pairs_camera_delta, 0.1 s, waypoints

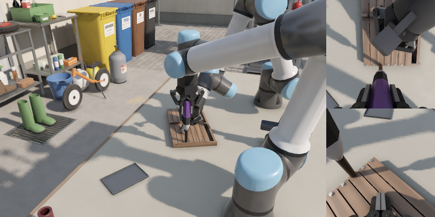R 95 83 1210, -41 91 -5, -75 -31 59, 0. L 93 -3 1080, 2 87 49, 100 -5 5, 28. Camera 1454, -2 -88 -47

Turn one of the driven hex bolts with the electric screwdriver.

R: position x=+0 y=+16 z=+8 rotation rx=+1.1 ry=+1.1 rz=-1.1 | L: position x=+1 y=+6 z=+3 rotation rx=+0.1 ry=+0.1 rz=-0.1 grip=-10
